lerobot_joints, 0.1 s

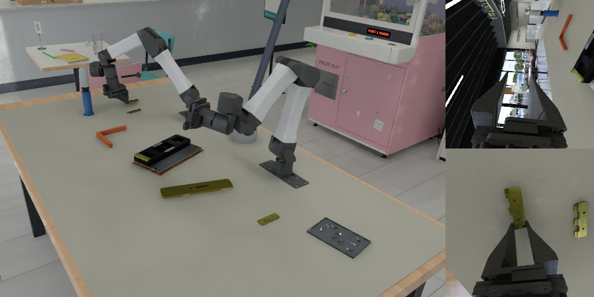R joints -50 37 80 68 96 -53, 260 -623 18, -14 0 -99, -6 100 1, 24. L joints 8 -12 149 -55 31 88, 334 94 242, 40 -92 8, 18 0 -98, 42. Camera 965 1171 723, -52 -72 -45, -82 58 3
{"right_j1.pos": -50.1, "right_j2.pos": 37.2, "right_j3.pos": 80.5, "right_j4.pos": 67.6, "right_j5.pos": 96.2, "right_j6.pos": -53.3, "right_grip.pos": 32, "left_j1.pos": 7.5, "left_j2.pos": -12.5, "left_j3.pos": 149.2, "left_j4.pos": -55.1, "left_j5.pos": 31.2, "left_j6.pos": 87.7, "left_grip.pos": 56}

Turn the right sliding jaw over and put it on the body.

{"right_j1.pos": -49.0, "right_j2.pos": 30.6, "right_j3.pos": 83.8, "right_j4.pos": 66.8, "right_j5.pos": 94.3, "right_j6.pos": -55.0, "right_grip.pos": 18, "left_j1.pos": 7.5, "left_j2.pos": -12.5, "left_j3.pos": 149.2, "left_j4.pos": -55.1, "left_j5.pos": 31.2, "left_j6.pos": 87.7, "left_grip.pos": 55}
